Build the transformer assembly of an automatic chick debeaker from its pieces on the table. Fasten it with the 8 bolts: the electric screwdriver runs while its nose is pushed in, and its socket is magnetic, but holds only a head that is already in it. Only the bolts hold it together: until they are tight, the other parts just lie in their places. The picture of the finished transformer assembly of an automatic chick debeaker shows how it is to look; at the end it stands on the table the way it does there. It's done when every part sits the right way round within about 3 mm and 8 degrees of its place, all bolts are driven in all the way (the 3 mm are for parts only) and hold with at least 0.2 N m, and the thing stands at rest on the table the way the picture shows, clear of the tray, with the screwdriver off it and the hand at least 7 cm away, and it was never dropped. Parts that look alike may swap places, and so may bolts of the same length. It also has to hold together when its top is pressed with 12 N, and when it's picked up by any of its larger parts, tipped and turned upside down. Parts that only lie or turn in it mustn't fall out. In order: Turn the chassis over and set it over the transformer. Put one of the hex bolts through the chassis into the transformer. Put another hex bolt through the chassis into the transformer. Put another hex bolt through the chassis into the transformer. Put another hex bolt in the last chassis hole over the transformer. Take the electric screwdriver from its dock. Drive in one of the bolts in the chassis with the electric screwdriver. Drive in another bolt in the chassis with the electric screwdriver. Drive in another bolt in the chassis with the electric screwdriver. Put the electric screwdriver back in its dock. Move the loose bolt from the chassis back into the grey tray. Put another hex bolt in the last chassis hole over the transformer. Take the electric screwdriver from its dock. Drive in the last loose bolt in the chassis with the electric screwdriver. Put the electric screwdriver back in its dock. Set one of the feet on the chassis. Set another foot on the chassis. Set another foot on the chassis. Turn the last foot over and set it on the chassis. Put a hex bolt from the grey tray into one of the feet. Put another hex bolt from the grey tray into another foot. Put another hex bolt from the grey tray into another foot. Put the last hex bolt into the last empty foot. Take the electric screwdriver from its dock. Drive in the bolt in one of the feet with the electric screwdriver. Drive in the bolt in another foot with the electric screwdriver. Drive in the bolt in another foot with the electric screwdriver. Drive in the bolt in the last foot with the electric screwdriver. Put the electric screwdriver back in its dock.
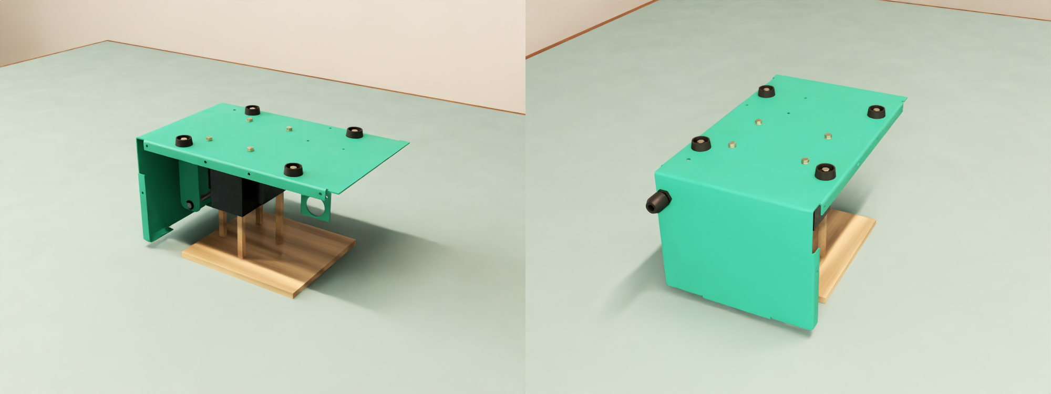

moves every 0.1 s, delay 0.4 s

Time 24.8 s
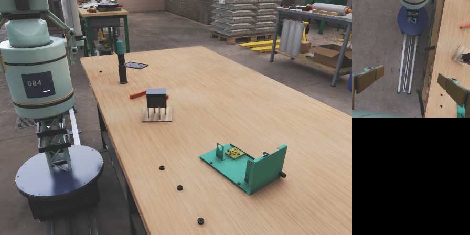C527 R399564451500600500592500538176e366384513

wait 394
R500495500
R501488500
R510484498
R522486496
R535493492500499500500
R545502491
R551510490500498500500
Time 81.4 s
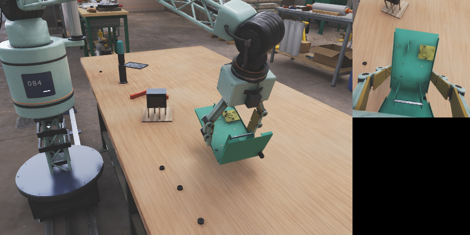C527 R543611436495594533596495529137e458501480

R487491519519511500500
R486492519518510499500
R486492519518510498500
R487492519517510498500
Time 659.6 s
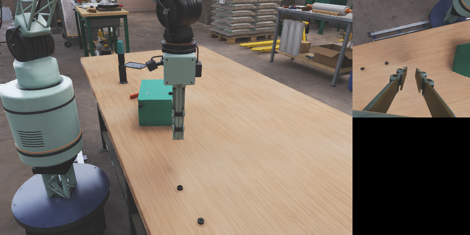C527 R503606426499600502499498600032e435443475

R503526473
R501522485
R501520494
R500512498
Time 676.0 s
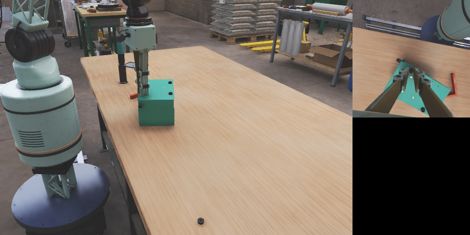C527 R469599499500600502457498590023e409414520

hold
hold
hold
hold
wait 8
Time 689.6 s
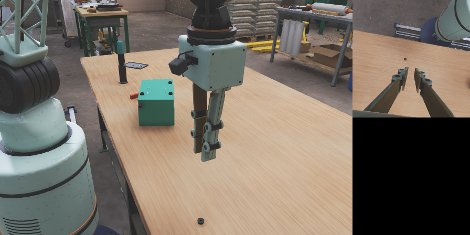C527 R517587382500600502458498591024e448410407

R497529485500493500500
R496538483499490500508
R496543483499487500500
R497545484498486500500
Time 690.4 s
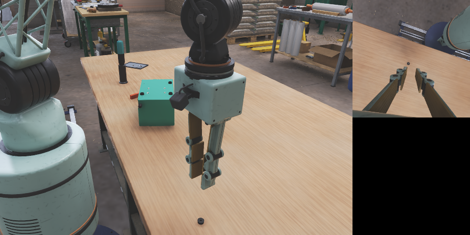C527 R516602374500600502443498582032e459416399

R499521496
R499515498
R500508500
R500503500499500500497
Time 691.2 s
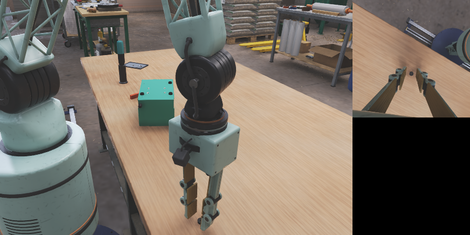C527 R515624368500600501429500571037e478428385

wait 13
R499501500500500500496
R498503501
R498505502500500500492
R499506501
R500506500
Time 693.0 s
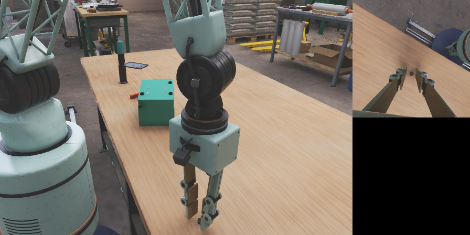C527 R515624368500600500429500571034e478428386

R500505500
R500504500
R500504500
R500504500500500500503
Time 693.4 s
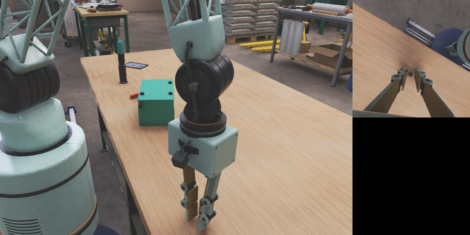C527 R514626368500600500429500571026e480429385

R500503500
R500502500500500500497
R500502500
R500500500
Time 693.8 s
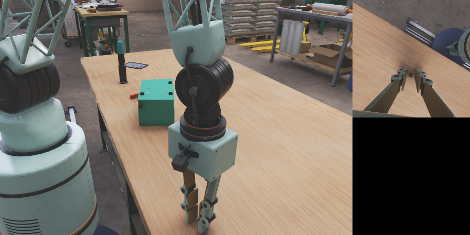C527 R514628368500600500429500571026e481431384

hold
hold
hold
hold
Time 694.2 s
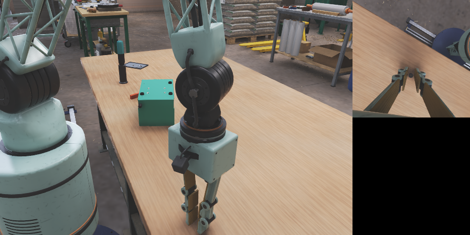C527 R514629368500600500429500571024e482431384

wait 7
R500500500500500500486
hold
hold
hold
hold
hold
hold
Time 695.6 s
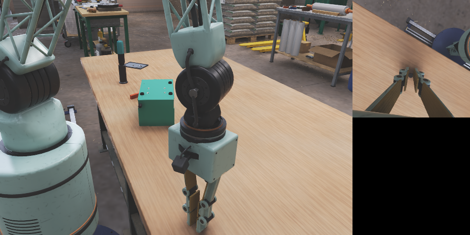C527 R514629368500600500429500571015e482431384

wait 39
R500496500
R500489501
R500479504500499500500
R501471510499498501500
R501467522497495503500
R501468534495491505500
R501473541493487507500
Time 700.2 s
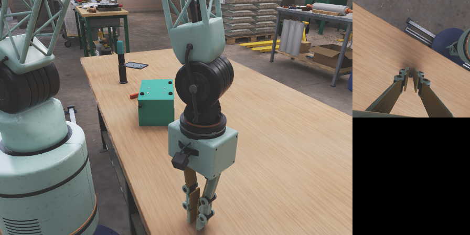C527 R514626368500600500429500571015e480430385

R502479542492485507500
R502485543492485507500
R501488543492484507500
R502490544491484506500
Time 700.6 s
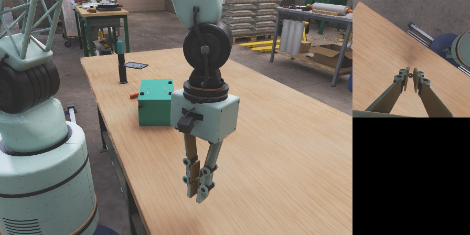C527 R514613379497600494423501564015e471422397

R502492544491484506500
R502494544491485505500
R501495544491485504500
R501495544491484503500
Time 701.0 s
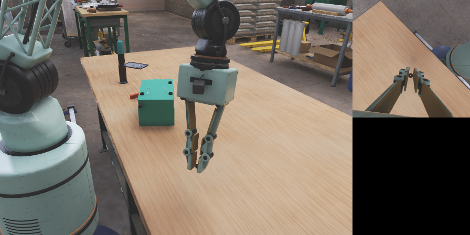C527 R515606396491597479411501545015e469418417

R500495544490484503500
R499495544490485502500
R497495544490485502500
R496495543490484501500
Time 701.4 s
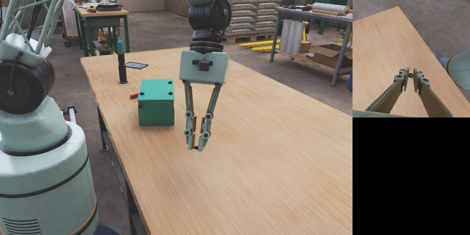C527 R515603414492592462403501524015e471419436

R495496543490484500500
R492495543490485500500
R491495543490485499500
R489495543490485499500
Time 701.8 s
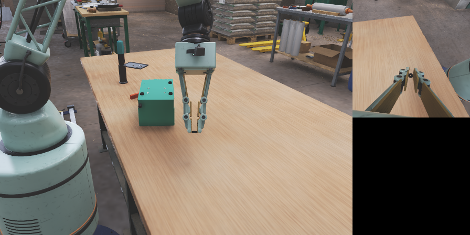C527 R514600435502583445400501498015e469422460

R488495542490485498500
R486495541490485497500
R484495540490484496500
R482495540490484496500
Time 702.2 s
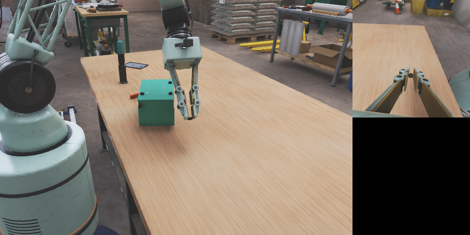C527 R511598451515575436402501478015e465424475

R481495539490485496500
R481495539490485495500
R479495538491485494500
R477495537491485493500
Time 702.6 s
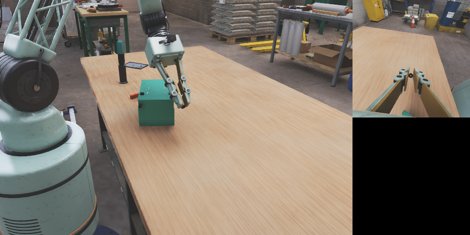C527 R504595470537562431412501453015e452430500

R476495536491485493500
R476495536492485493500
R475495535493485492500
R474495536493485491500
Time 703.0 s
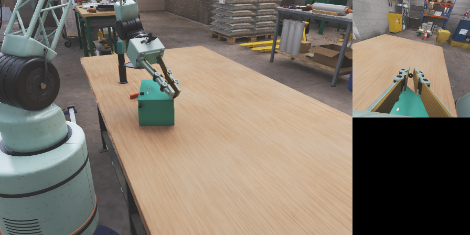C527 R497593484555550433422501437015e441434514

R474495536493485491500
R474496536493485491500
R474497536494484490500
R473499538495485490500
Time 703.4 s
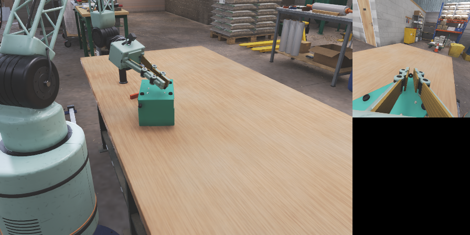C527 R486591499574536443439501421015e423442531

R471503539496488491500
R474509536497491494500
R480515528499495496500
R489517516
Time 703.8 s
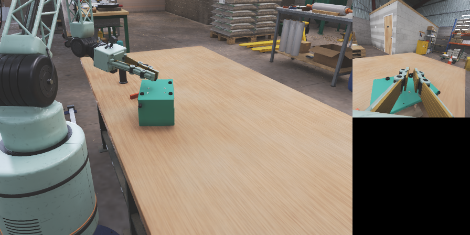C527 R474589516590519461460500408015e397455547

R496517507500499500500
R500512502
R500506500
hold
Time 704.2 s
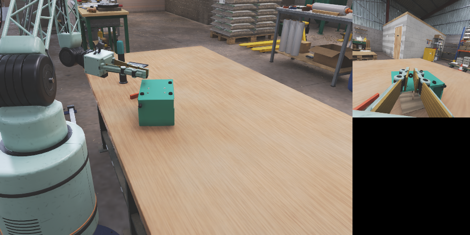C527 R464594528594511468468501405015e385466555

hold
hold
hold
hold
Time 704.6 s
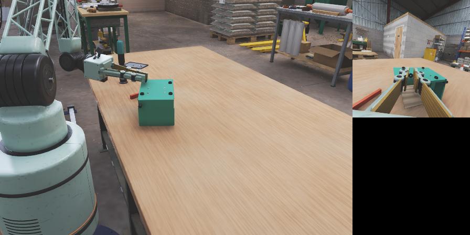C527 R464597529594511469469500405015e384469558

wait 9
R500501500
R500502500
R500503500
hold
R500502500
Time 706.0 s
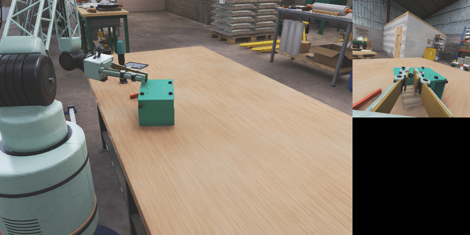C527 R464597529594512469468500405015e384469557

R500502500
R500503500
R500503500
R500503500
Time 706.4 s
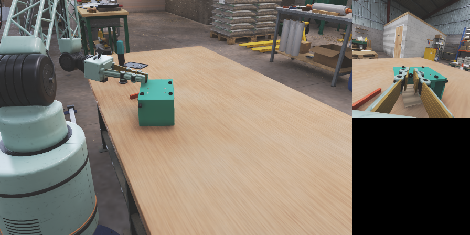C527 R464598529594512469468500405015e384470558

R500500500
hold
hold
hold
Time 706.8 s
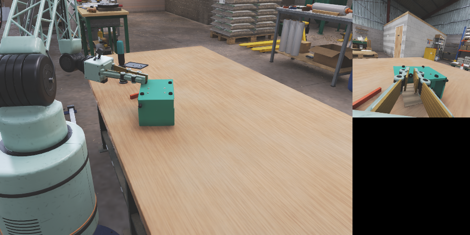C527 R464599529594512469468500405015e384471559

hold
R500500500500500500515
hold
hold
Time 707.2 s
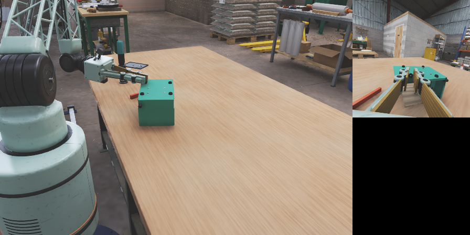C527 R464599529594512469468500405015e384470559

R500500500500500500495
R500500500500500500494
hold
hold
hold
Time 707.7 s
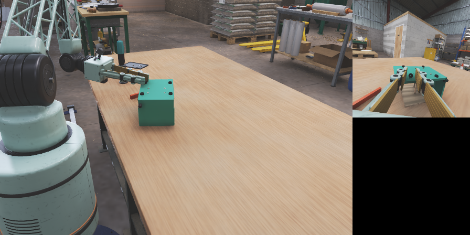C527 R464599529594512469468500405031e384470559

hold
hold
hold
hold
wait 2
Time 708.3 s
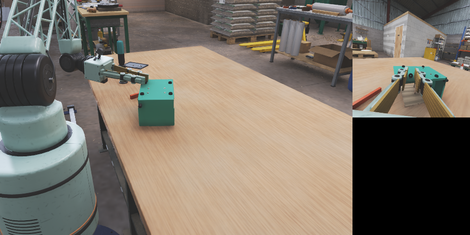C527 R464599529594512469468500405024e384470559

R500499500
R500494500
R501488500500500501500
R502487499502500506500
R502491499504500512504
R503495498506500516500
R503497499506500518500
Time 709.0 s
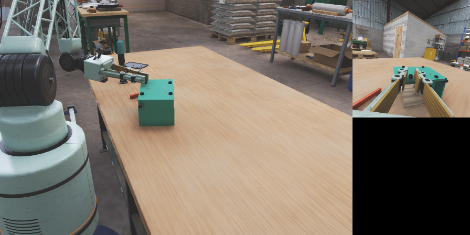C527 R464596529594512469468500405024e385468557

R504497499506500519500
R503496499506500519500
R504497499507500520500
R503498499507500520500
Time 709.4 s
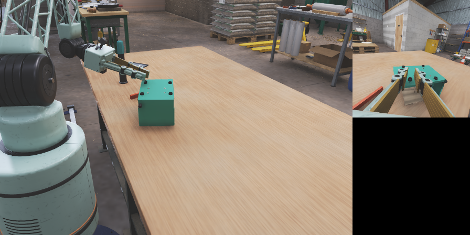C527 R466594528590533470468500405028e390449541

R504498499507500520500
R503498499506500520500
R504498498507500519500
R504498499507500519500
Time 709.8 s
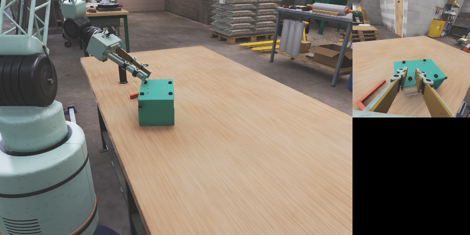C527 R467593528580555473468500405028e398434525

R504498499507500519500
R504498499507500519505
R503498498506500518500
R504499499506500517500
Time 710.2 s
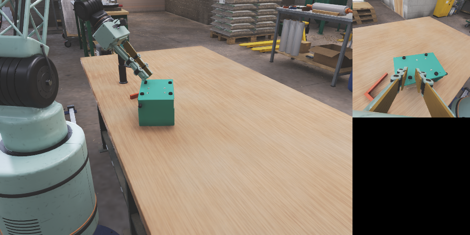C527 R468592527562575479468500405028e408421503

R503499500506500516496
R503499499505500514500
R503500499504500513500
R503500499504500512500
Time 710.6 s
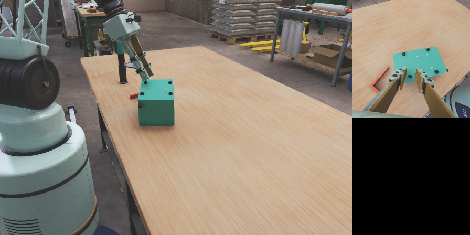C527 R470592527538592487468499405033e418412482

R503500499504500512500
R502500499504500512500
R503501499504500512500
R503501498504500513500
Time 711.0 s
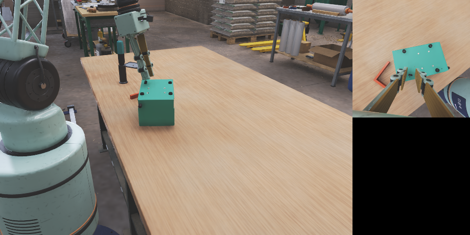C527 R471592527522597492468499405030e422411476

R503501499505500513500
R503503500505500513500
R502505499503500510500
R502508500502500506500
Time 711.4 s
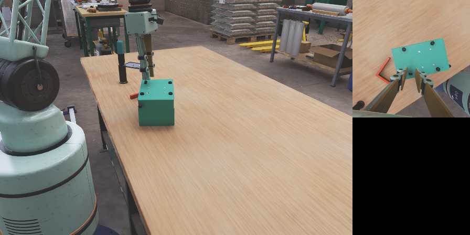C527 R472592526505600497469499405030e428411472

R500506500501500503500
hold
hold
hold
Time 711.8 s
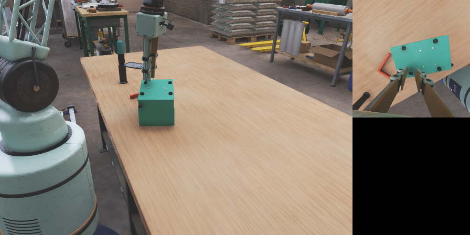C527 R473593526489599503469499405030e436412471

hold
hold
hold
hold
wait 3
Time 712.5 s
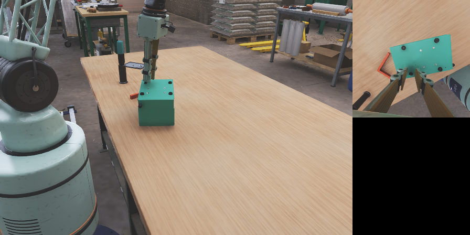C527 R473594526487599504469500405030e439413472

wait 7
R500501500500500500497
R500503499
R500506499500500500493
R500507500
R500507500
R500506500
R500505500
R500503500
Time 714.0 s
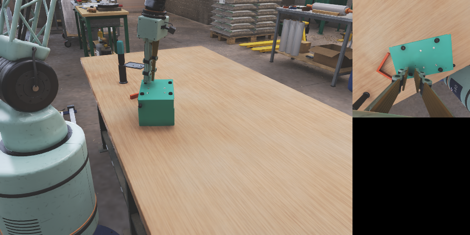C527 R473596526487599504469500405022e440414474

hold
hold
hold
hold
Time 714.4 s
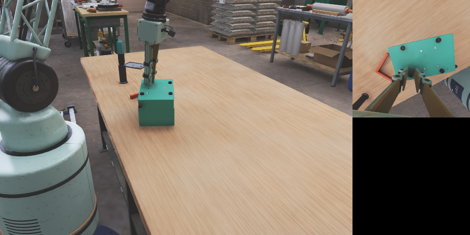C527 R473598526487599504469499405022e441415475

hold
hold
hold
hold
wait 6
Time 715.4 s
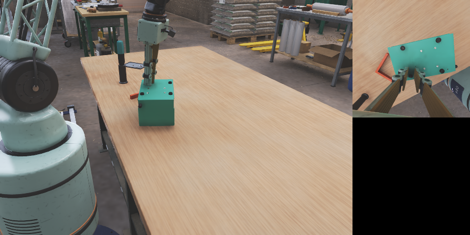C527 R473598526487599504469500405022e441415475

hold
R500500500500500500487
hold
hold
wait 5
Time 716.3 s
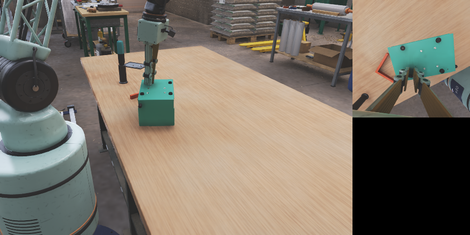C527 R473598526487599504469500405015e441415475

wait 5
R500499500
R500494500500500499500
R499490500499500496500
R498490500497500492500
R497495501496500489500
R497497501495499487500
R497498501496499487500
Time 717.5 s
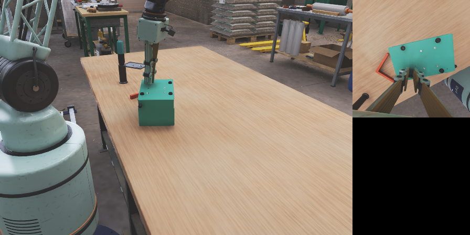C527 R473596526489599504469500405015e439414473

R497498502496500488500
R497499501496500489500
R497499501496500489500
R498499501496500488500
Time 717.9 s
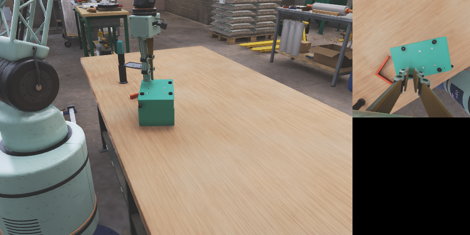C527 R472594526504600498469500405015e432412473

R497499502496500488500
R497500501496500487500
R496500501495500486500
R496500502495500485500
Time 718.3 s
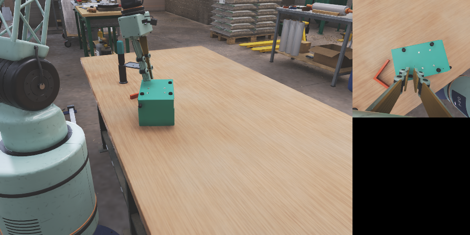C527 R471594526520598493469500405015e425411476

R496500502494501484500
R496500501494500483500
R496501501494500482500
R495501502494500481500
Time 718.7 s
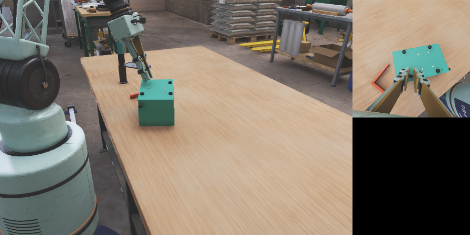C527 R470594527538592488469500405015e419413482

R495501503493500480500
R495501502493501481500
R496501501493501481500
R496502501493500481500
